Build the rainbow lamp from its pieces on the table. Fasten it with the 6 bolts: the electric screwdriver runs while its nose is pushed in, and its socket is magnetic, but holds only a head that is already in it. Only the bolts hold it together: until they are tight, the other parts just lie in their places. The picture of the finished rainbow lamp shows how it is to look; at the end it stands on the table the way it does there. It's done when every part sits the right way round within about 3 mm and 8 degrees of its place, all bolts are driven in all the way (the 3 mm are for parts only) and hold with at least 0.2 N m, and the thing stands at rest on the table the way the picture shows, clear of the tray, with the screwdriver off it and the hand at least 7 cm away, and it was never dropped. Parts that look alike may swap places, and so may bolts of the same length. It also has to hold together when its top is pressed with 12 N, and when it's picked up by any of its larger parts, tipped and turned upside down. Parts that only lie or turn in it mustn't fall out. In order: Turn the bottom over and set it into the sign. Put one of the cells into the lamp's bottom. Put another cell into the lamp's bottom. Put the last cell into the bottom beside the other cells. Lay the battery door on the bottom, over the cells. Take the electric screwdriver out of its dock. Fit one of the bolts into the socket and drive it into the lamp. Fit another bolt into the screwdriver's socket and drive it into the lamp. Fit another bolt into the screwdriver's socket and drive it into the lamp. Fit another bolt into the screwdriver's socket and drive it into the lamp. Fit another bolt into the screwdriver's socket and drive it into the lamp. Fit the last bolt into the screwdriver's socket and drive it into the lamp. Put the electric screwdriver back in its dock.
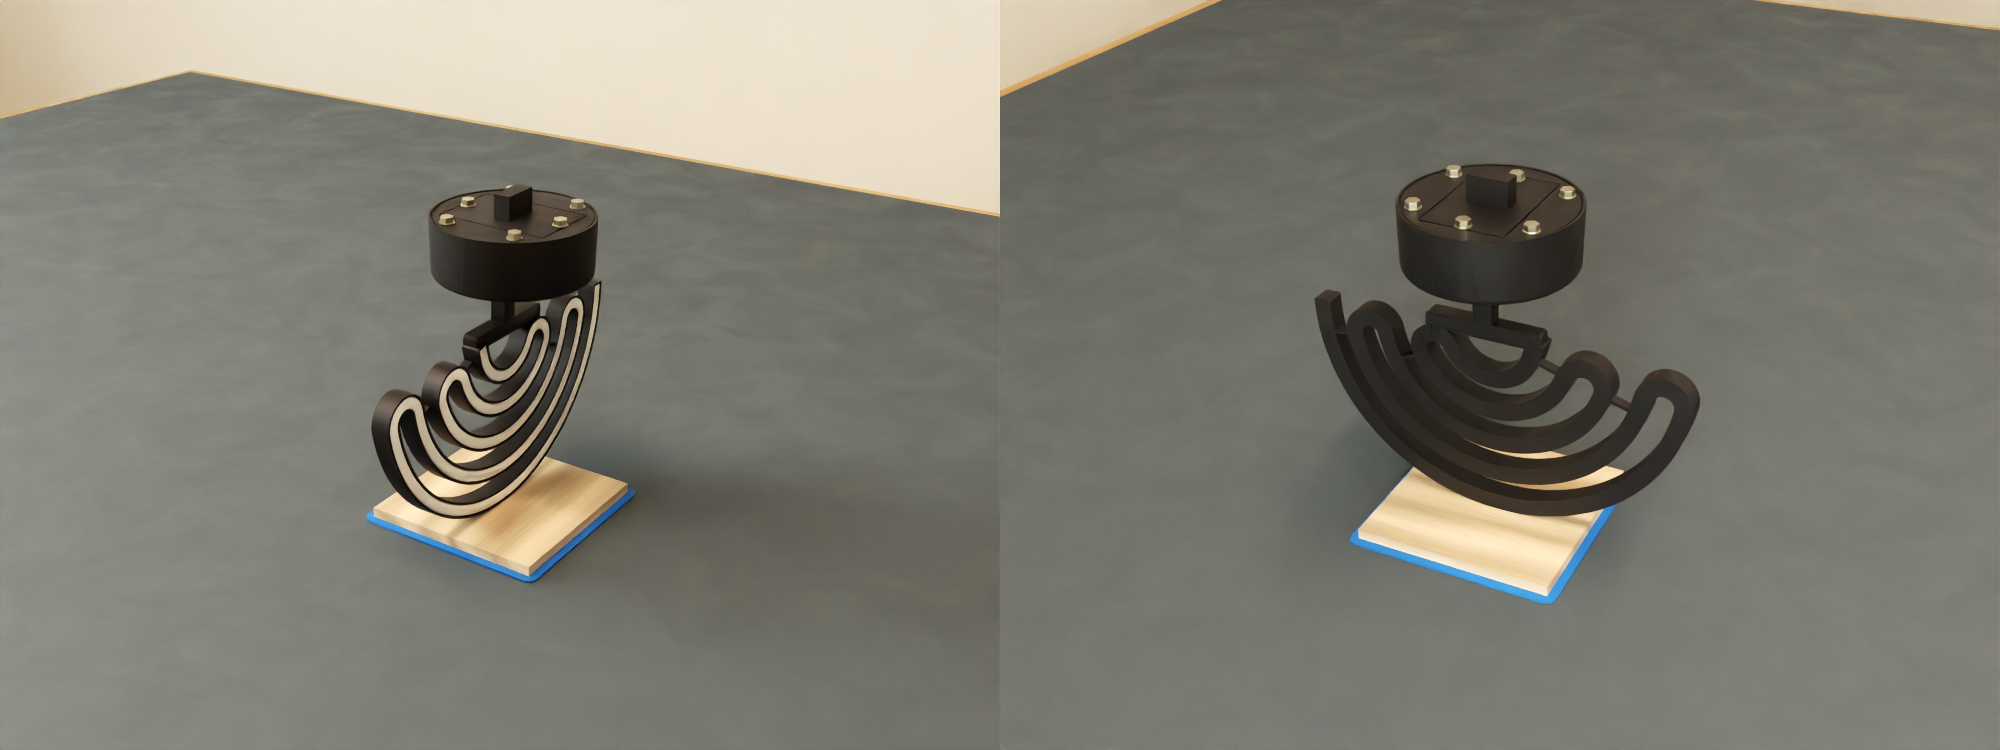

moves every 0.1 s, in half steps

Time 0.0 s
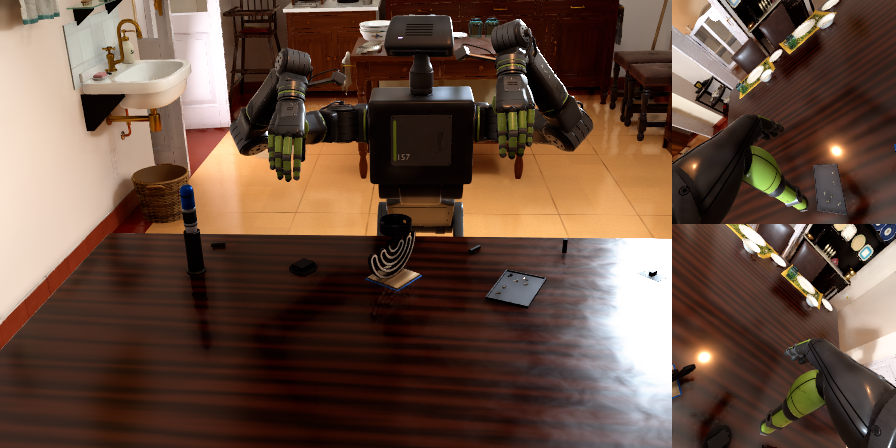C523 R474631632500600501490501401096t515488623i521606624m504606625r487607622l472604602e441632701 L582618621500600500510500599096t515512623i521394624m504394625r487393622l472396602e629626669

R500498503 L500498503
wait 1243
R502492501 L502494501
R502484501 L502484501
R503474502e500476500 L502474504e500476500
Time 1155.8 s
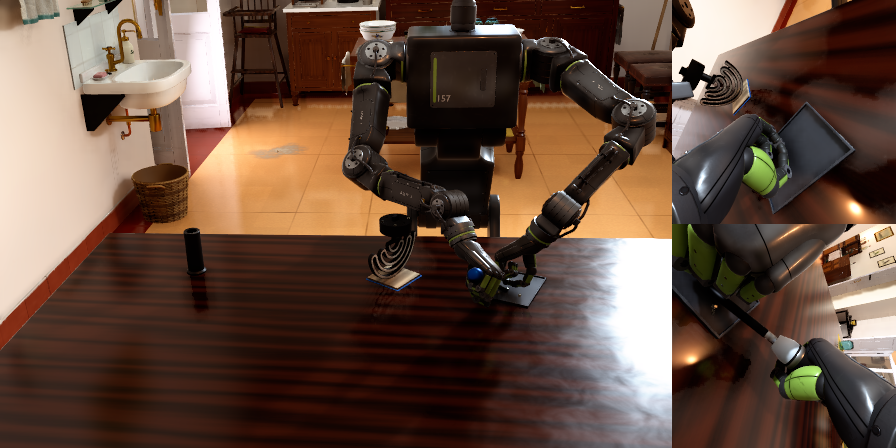C523 R565697588472588461588507452000t535563603i520537569m505535569r491531564l478530562e511648677 L592705621498598481581490443000t517458606i519449607m507455563r490457556l478458551e662620656

R501496508 L500506500
R501496508m501509486 L499504502
R501498508 L499502502
R503498507r499510491
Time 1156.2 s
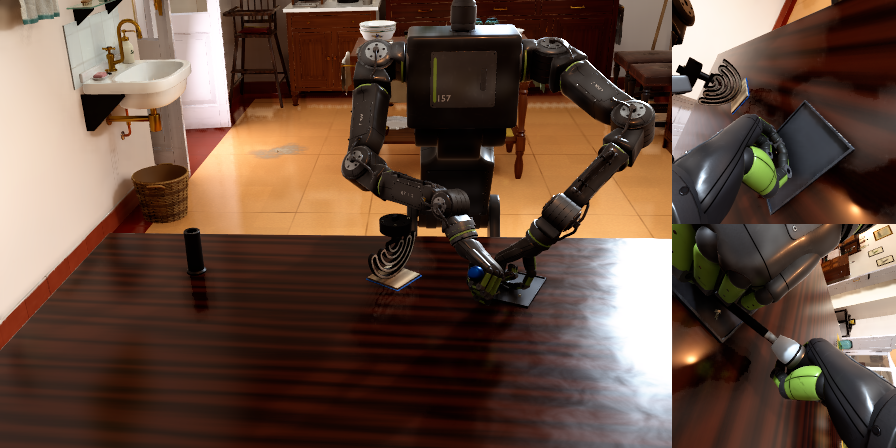C523 R565697589472587461587507452000t535563603i520537569m506535569r491531564l478530562e511649678 L592706620498598481581490443000t517458606i519449607m507455563r490457556l478458551e661621656

R503498507
R503498507
hold
R501498506500500500500
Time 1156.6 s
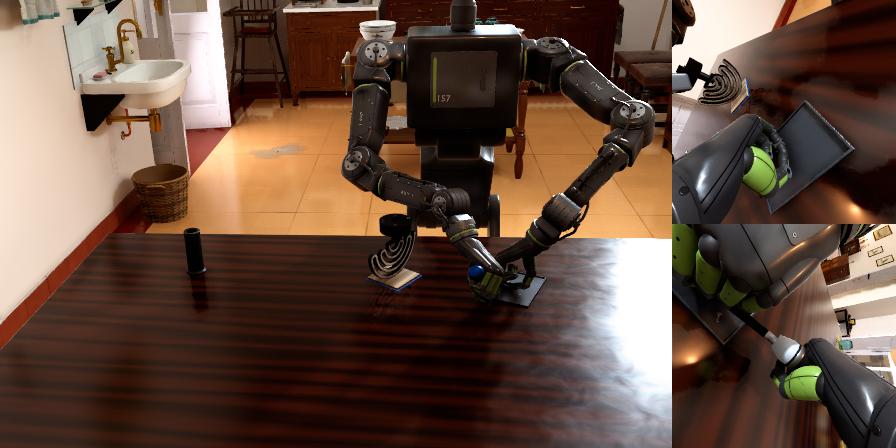C523 R566697590472588461587506452000t535563603i520537569m506536569r491531565l478530562e511649678 L592706620498598481581490443000t517458606i519449607m507455563r490457556l478458551e661621656

Ri501508488m500509486
R500496503500500500500
L500494503
R500496500 L500488503
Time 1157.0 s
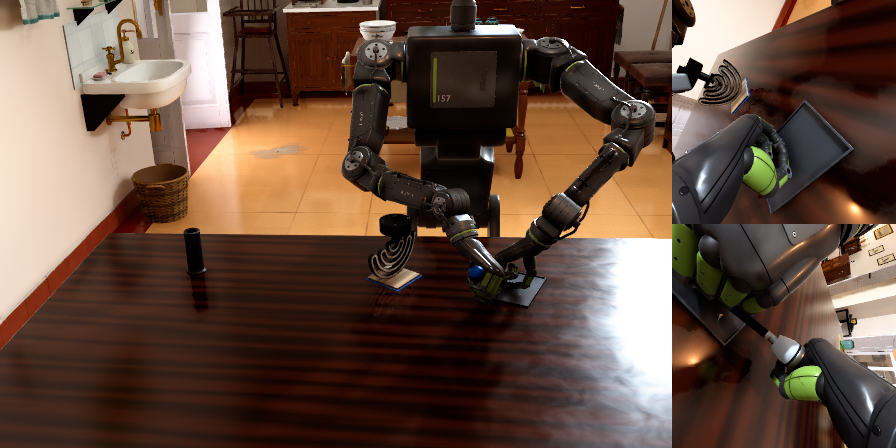C523 R566697590472588462587507452000t535563603i520537569m506535569r491531565l478530562e511649678 L592705620498598481581490443000t517458606i519449607m507455563r490457556l478458551e661621656

L504480505
R497494500 L508470506t505479484i505520483
R496490499 L512462496t503486490i503513490m500500502r500501502l501501502
R493486495496500502500 L515458489t501498497i500501497m500501505r500501503l501501503
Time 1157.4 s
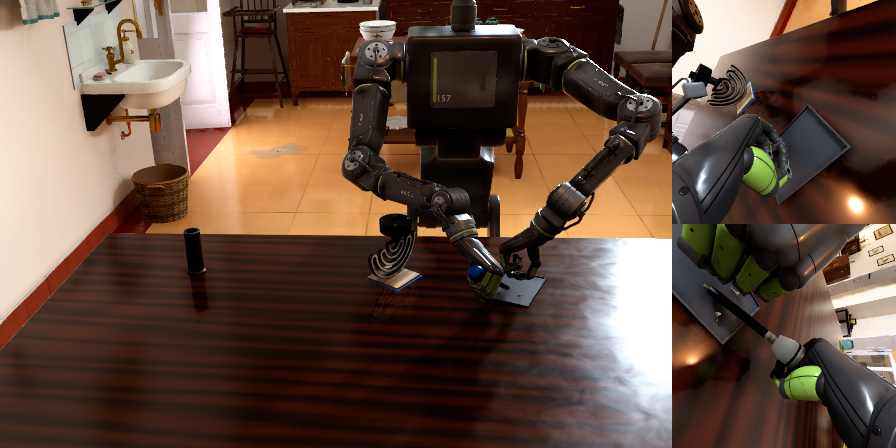C523 R565696589472588461587507452000t535563603i520537569m506536570r491531565l478530562e511649678 L595699620498598480582490443000t517458606i519449607m507455564r490458557l479459552e664618657

R491484492 L515464489t501506500i499494500m500502510r500502509l501502507
R490484490 L511472491500498500500t501506501i499493501r500502507l501502506
R490484490 L505484496l500501505
R493488493m499509486 Lm500500502r500500502
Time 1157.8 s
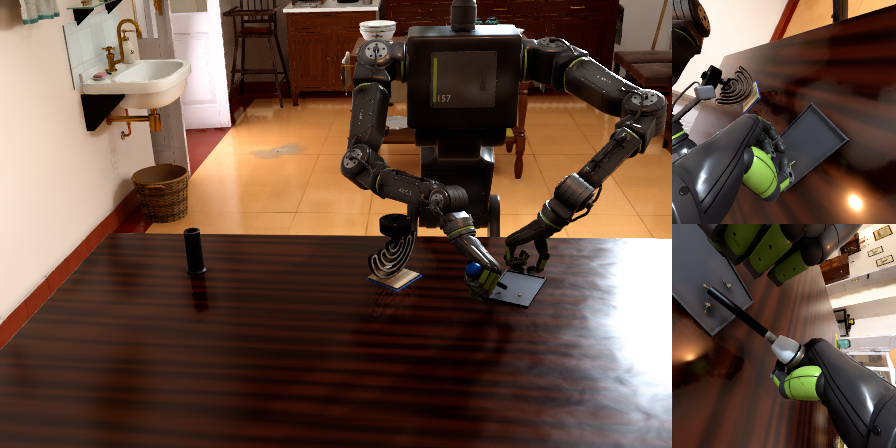C523 R563694587471587460587507452000t535563603i520537569m506536570r491531565l478530562e510648676 L597694618498598480582491444000t518463606i518442608m507457573r490460565l479461559e667615657

R495492497 Lm500500502
L499498502r500500501
Le493494495
hold
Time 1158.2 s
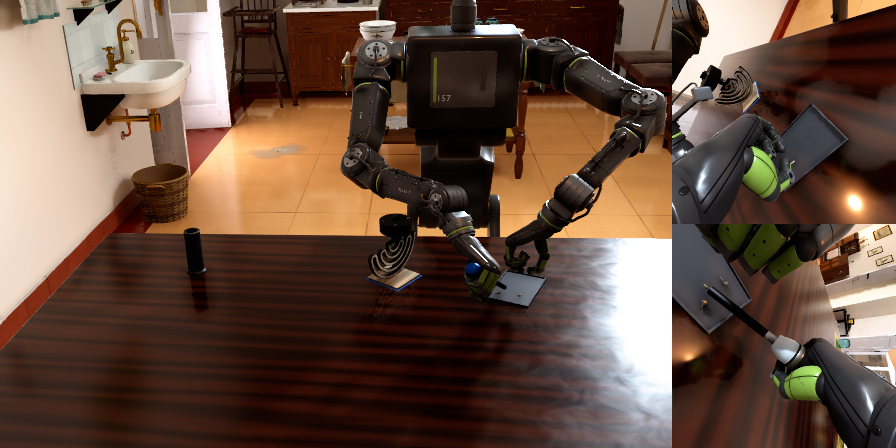C523 R563694586471587460587507452000t535563603i520537569m505536570r491531565l478530562e510647676 L597694618498598481582490444000t518464606i518442608m507457574r490460566l479461559e666615657

Rr500510491
Rm500509486
hold
hold
hold
Rr499510491
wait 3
Rm501509486r498510490
hold
hold
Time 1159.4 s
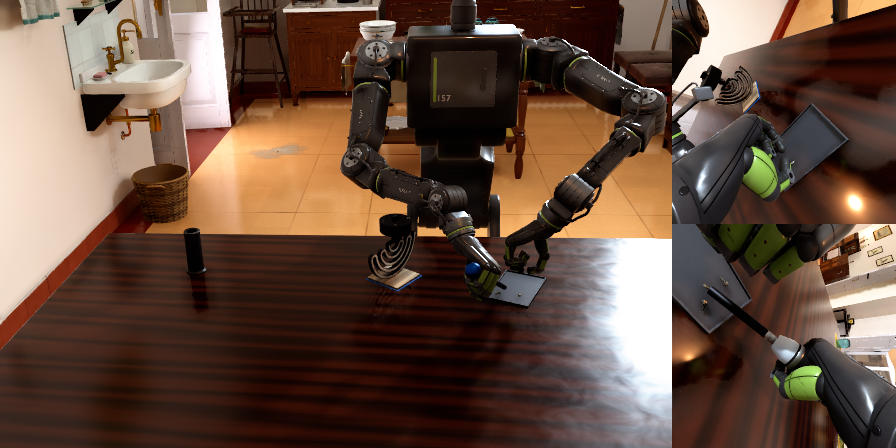C523 R563694586471587460587507452000t535563603i520537569m506536570r491531564l478530562e510647676 L597694618498598481582490444000t518464606i518442608m507457574r490460566l479461559e666614657

hold
hold
hold
Ri502508488m500509486
hold
hold
Ri501508488
hold
Rr499510491
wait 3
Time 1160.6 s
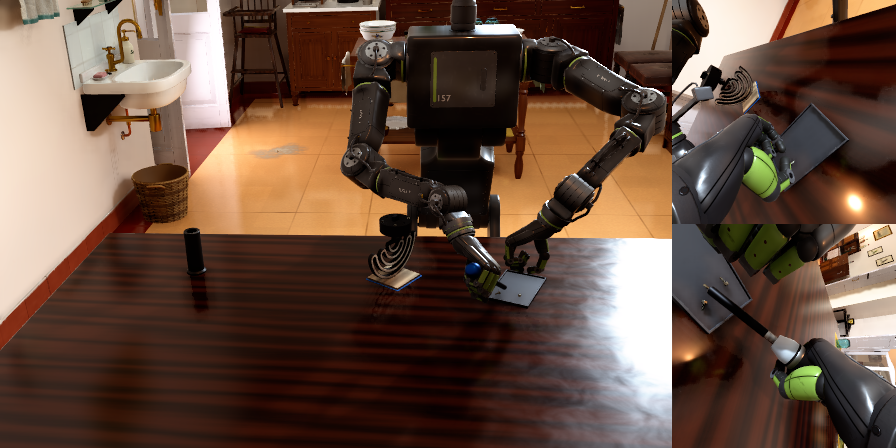C523 R563694586471587460587507452000t535563603i520537569m506536570r491531564l478530562e510647676 L597694618498598481582490444000t518464606i518442608m507457574r490460566l479461559e666614657

Rm499509486
hold
hold
hold
hold
Ri500508488
hold
Rm500509486
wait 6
Ri501508488m501509486
hold
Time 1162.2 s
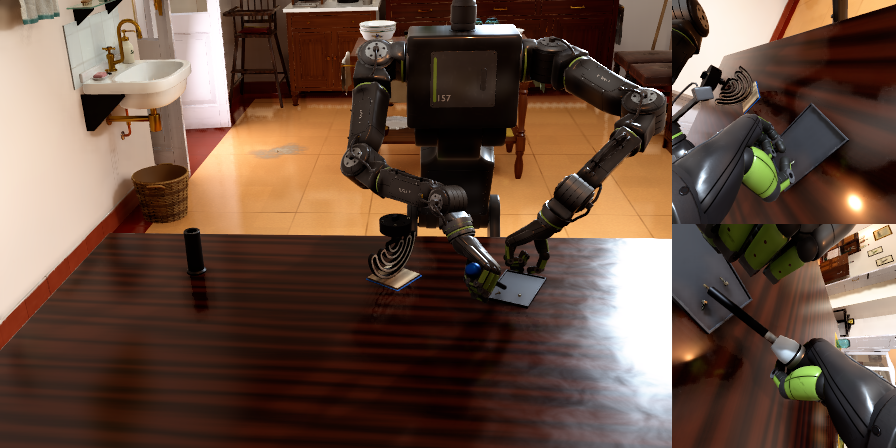C523 R563694586471587460587507452000t535563603i520537569m505536570r491531564l478530562e510647676 L597694618498598481582490444000t518464606i518442608m507457574r490460566l479461559e666614657

hold
hold
hold
hold
hold
Rm500509486
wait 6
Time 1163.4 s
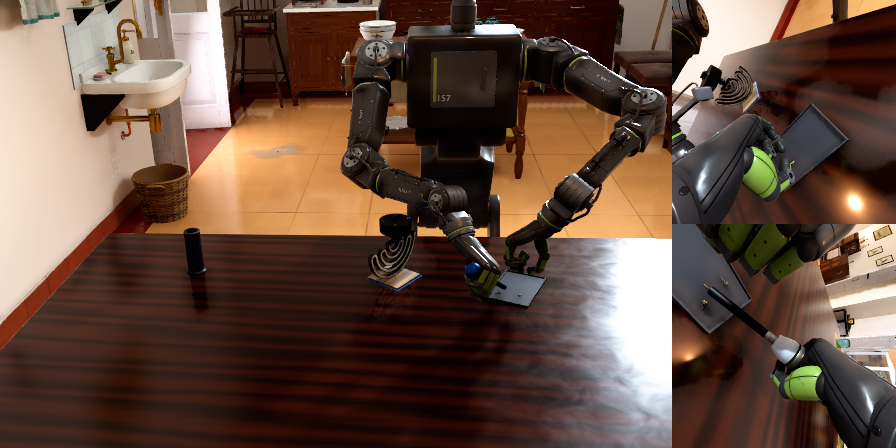C523 R563694586471587460587507452000t535563603i520537569m506536570r491531564l478530562e510647676 L597694618498598481582490444000t518464606i518442608m507457574r490460566l479461559e666614657

hold
hold
Rm499509486
hold
Ri501507487
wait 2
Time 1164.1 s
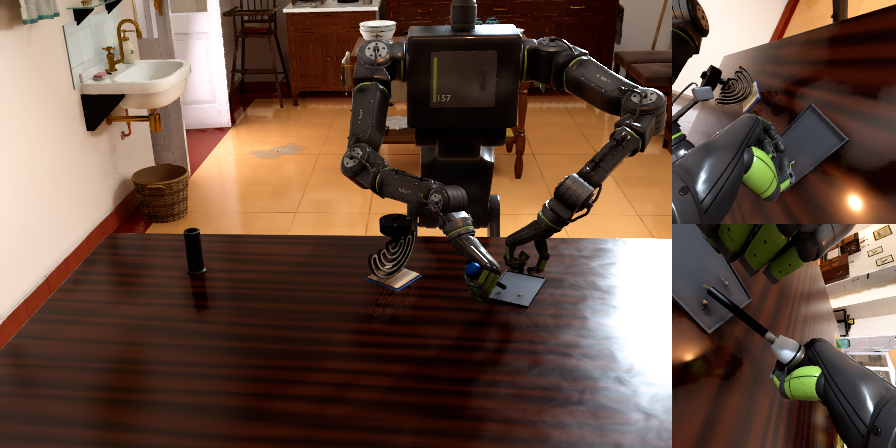C523 R563694586471587460587507452000t535563603i520536569m505535569r491531564l478530562e510647676 L597694618498598481582490444000t518464606i518442608m507457574r490460566l479461559e666614657

hold
Rm500509486
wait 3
Ri501508488
hold
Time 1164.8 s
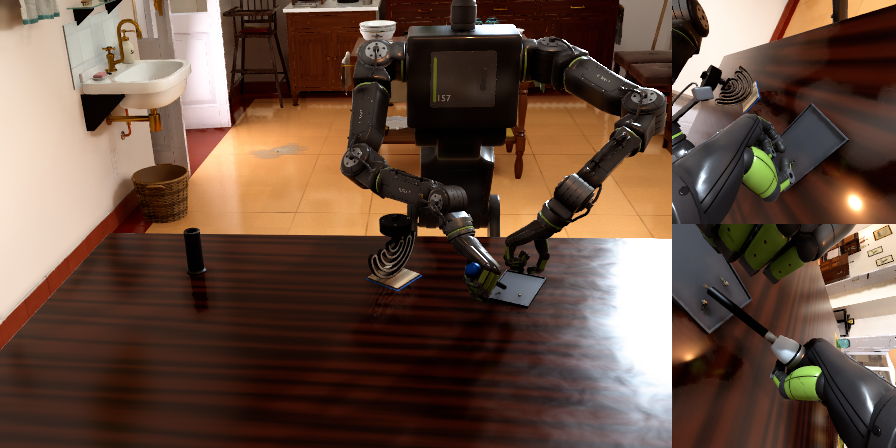C523 R563694586471587460587507452000t535563603i520536569m505535569r491531564l478530562e510647676 L597694618498598481582490444000t518464606i518442608m507457574r490460566l479461559e666614657

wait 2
Rm501509486
hold
R499492502
R497480493498496499500
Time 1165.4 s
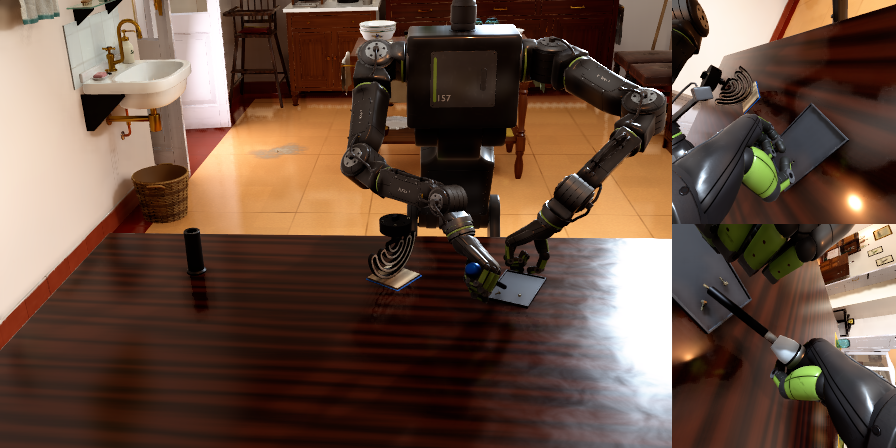C523 R563693586471587460587507452000t535563603i520536569m506535569r491531564l478530562e510647676 L597694618498598481582490444000t518464606i518442608m507457574r490460566l479461559e666614657

R499464484496490499500
R499450477491482499500
R501440474485474497500
R502430472481466496500m500509486
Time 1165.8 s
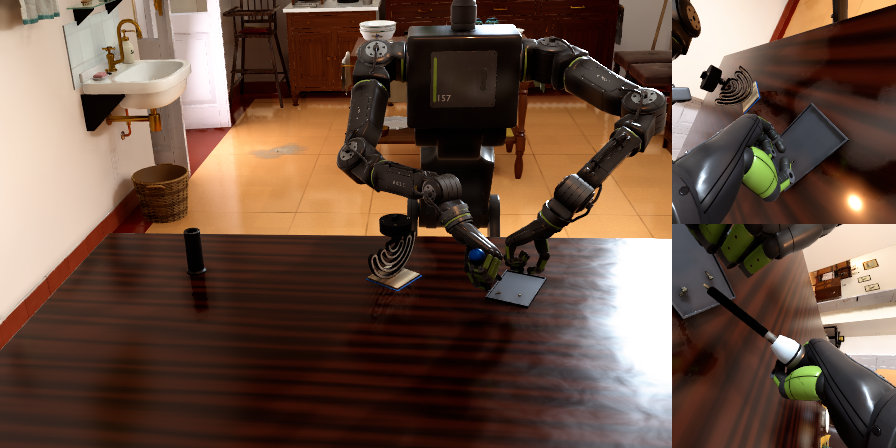C523 R564682580479583448594502466000t535563603i520536569m506535569r491531564l478530562e508643673 L597694618498598481582490444000t518464606i518442608m507457574r490460566l479461559e666614657

R505422472479458495500
R509420477478454497500
R509420484476454496500
R505422493476454496500
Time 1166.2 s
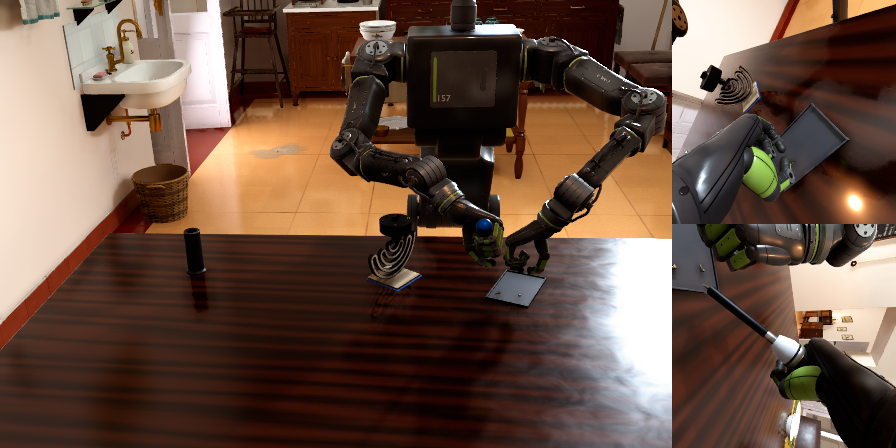C523 R567665574502572431600497500000t535563603i520536569m506535569r491531564l478530562e504636670 L597694618498598481582490444000t518464606i518442608m507457574r490460566l479461559e666614657

R502422501476454496500
R499424512476454496500
R496424519473452496500m499509486
R493430531473452496500
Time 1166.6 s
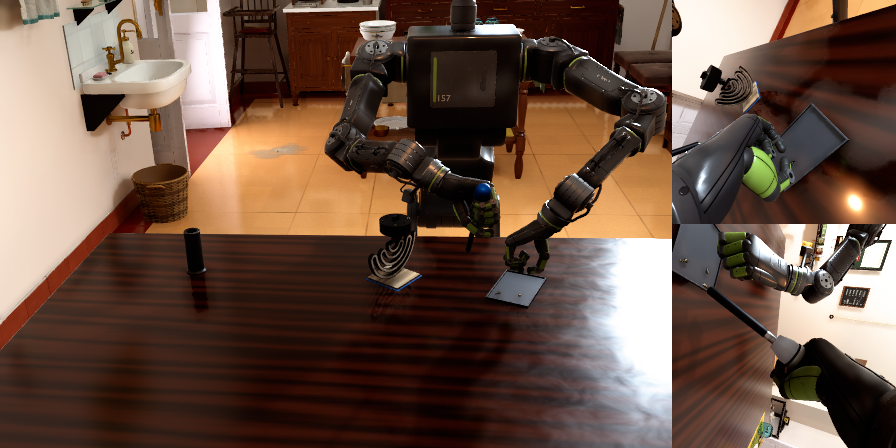C523 R568648576530557423593498536000t535563603i520536569m505535569r491531564l478530562e501632669 L597694618498598481582490444000t518464606i518442608m507457574r490460566l479461559e666614657

R487432542475452497500
R483438552475452497500
R479444561476452496500
R475452571478452497500
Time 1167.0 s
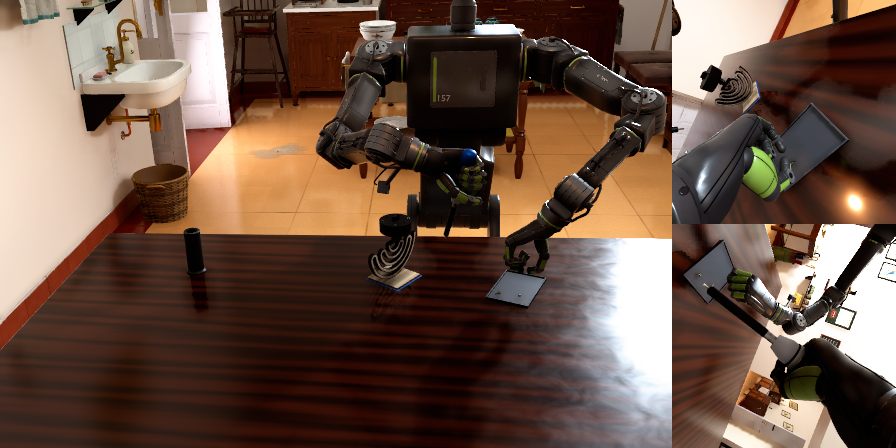C523 R565634588559540430575506566000t535563603i520536569m505535569r491531564l478530562e496632670 L597694618498598481582490444000t518464606i518442608m507457574r490460566l479461559e666614657

R470460579477452498500
R466466584478454500500m500509486e464500514
R466470588481458499500
R464478590484464499500
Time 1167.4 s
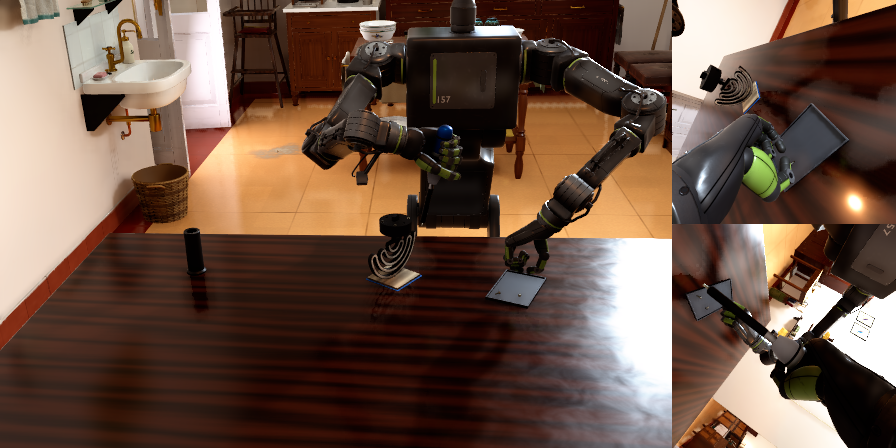C523 R558626607580528446550519584000t535563603i520536569m505535569r491531564l478530562e488633675 L597694618498598480582490444000t518464606i518442608m507457574r490460566l479461559e667615657

R463486591486470500500
R464494594490478500500r499511491e453516543
R468500595496486502500
R474506594499492502500
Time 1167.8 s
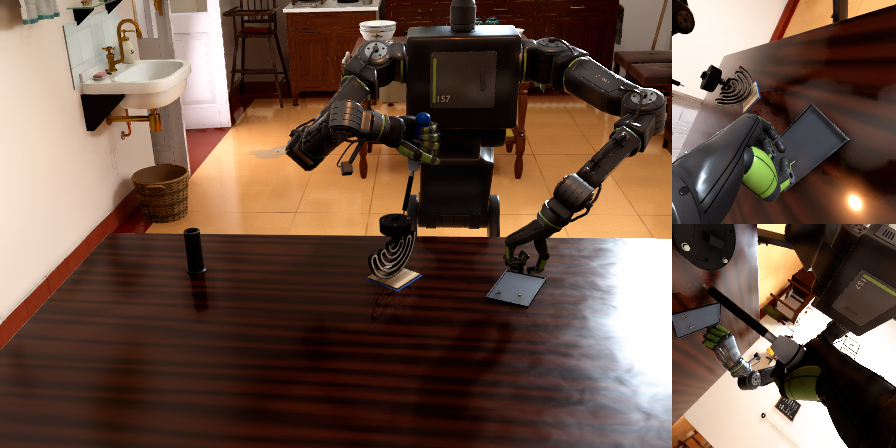C523 R551625627586524456539525589000t535563603i520536569m505535569r491531565l478530562e477637685 L597694618498598481582490444000t518464606i518442608m507457574r490460566l479461559e667615657

R480510588
R486516576
R494520561m501509486
R497520542e480508532
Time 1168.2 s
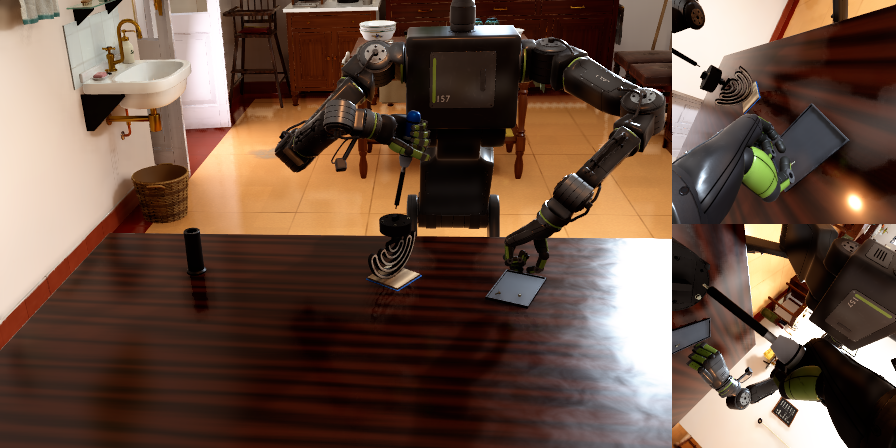C523 R549629642587523456538525589000t535563603i520536569m506535569r491531565l478530562e470642697 L597694618498598480582490444000t518464606i518442608m507457574r490460566l479461559e666615657

R499516526
R501512513
R501506506
R503502502
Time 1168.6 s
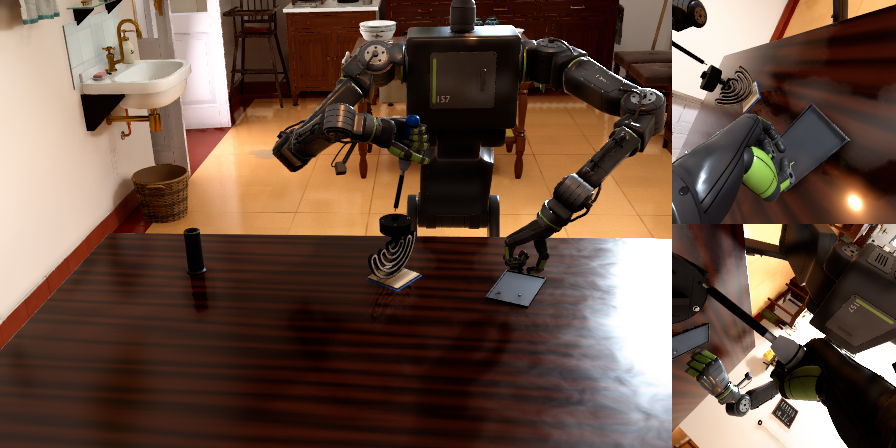C523 R548631644587524457538525589000t535563603i520536569m506535569r491531565l478530562e468643701 L597694618498598481582490444000t518464606i518442608m507457574r490460566l479461559e666615657

R503500502500498503500m500509486r499510491
R500498503
hold
hold
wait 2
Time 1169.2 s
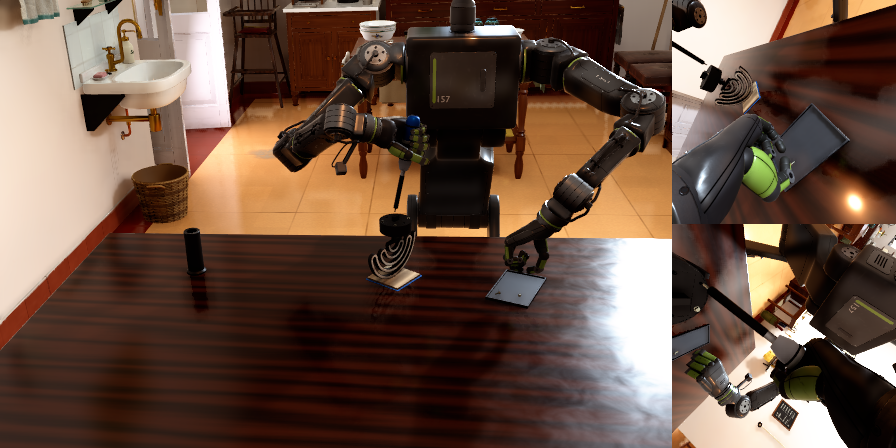C523 R549632644587524457537525590000t535563603i520536569m506535569r491531565l478530562e468643700 L597694618498598480582490444000t518464606i518442608m507457574r490460566l479461559e666615657

hold
Ri501508489
hold
hold
Rm499509486
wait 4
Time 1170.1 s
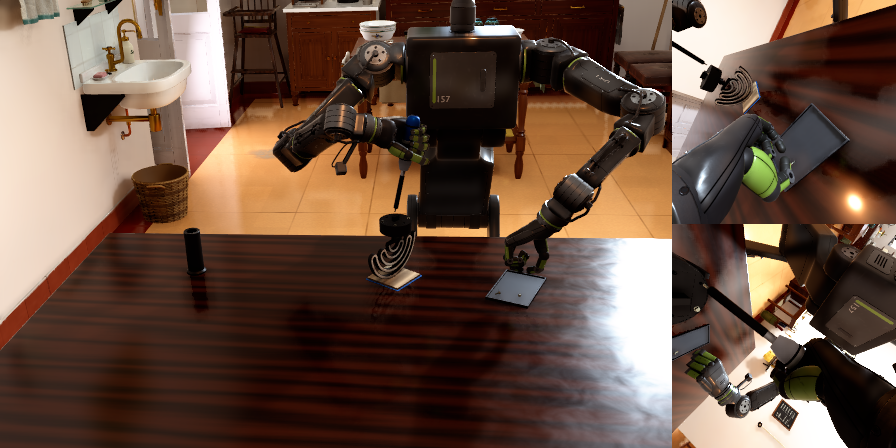C523 R549632644587524457537525589000t535563603i520537569m505535570r491531565l478530562e468643700 L597694618498598480582490444000t518464606i518442608m507457574r490460566l479461559e666615657

hold
Rm500509486
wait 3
Rr498510490
hold
Ri500508488
hold
hold
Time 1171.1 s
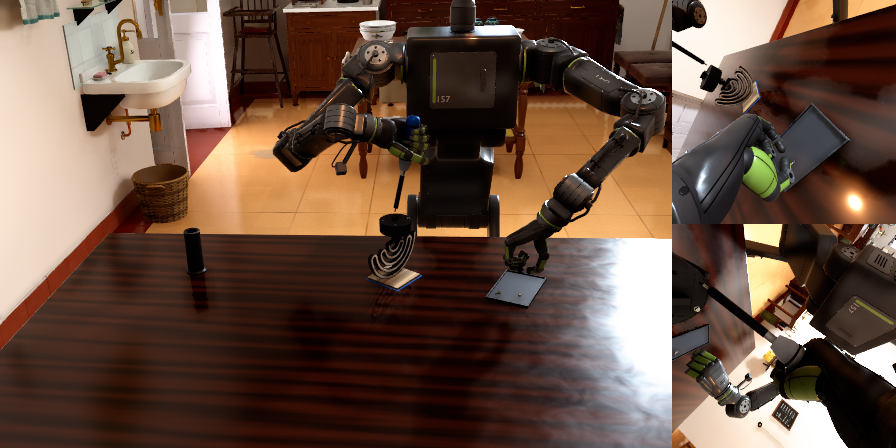C523 R549632644587524457537525589000t535563603i519537569m505535569r491531564l478530562e468643700 L597694618498598480582490444000t518464606i518442608m507457574r490460566l479461559e666615657

Rm501509486
Rr499510491
hold
Ri501508488
hold
hold
Rm500509486
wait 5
Rr499510491
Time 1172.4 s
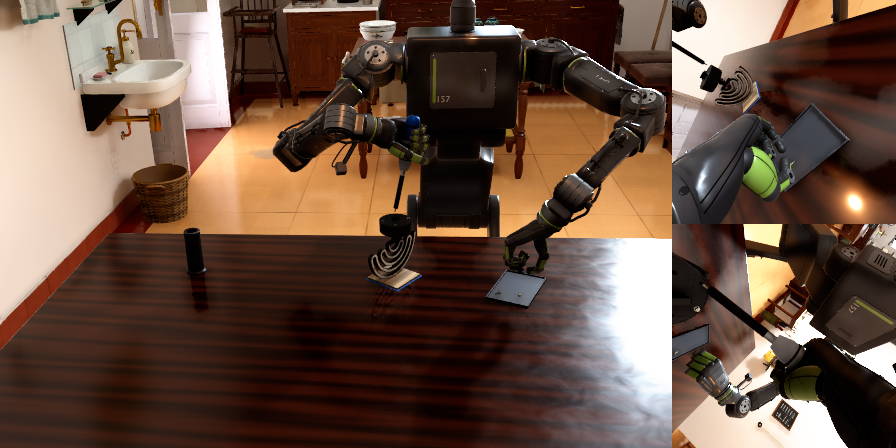C523 R549632644587524457537525589000t535563603i520537569m506535569r491531564l478530562e468643700 L597694618498598480582490444000t518464606i518442608m507457574r490460566l479461559e666615657

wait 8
Rm499509486
hold
Ri501508488
hold
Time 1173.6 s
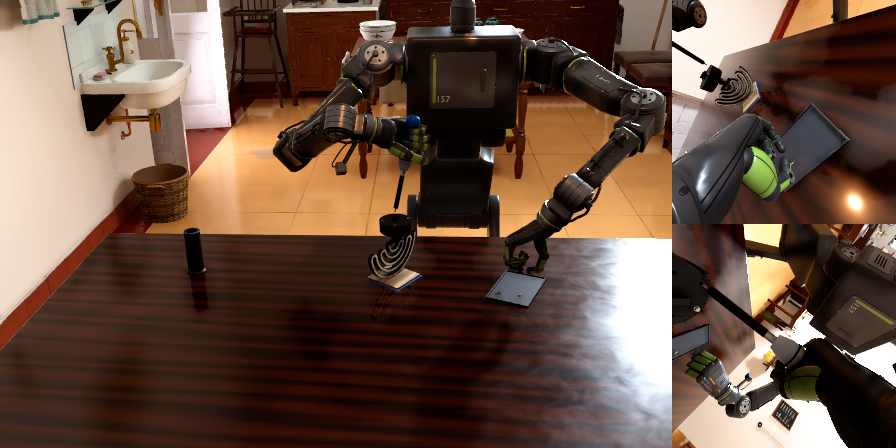C523 R549632644587524457537525589000t535563603i520537569m505535569r491531564l479530562e468643700 L597694618498598480582490444000t518464606i518442608m507457574r490460566l479461559e666615657

Rm500509486l501509486
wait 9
Rm501509486
hold
hold
hold
hold
Rm500509486l500509487
hold
hold
hold
hold
hold
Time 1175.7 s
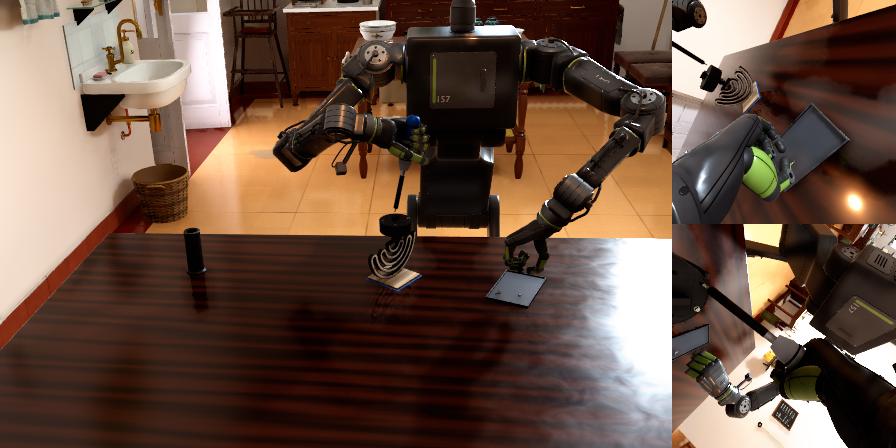C523 R549632644587524457537525589000t535563603i520537569m506535569r491531564l478530562e468643700 L597694618498598480582490444000t518464606i518442608m507457574r490460566l479461559e666615657

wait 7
Rm499509486
hold
hold
hold
hold
Rm500509486
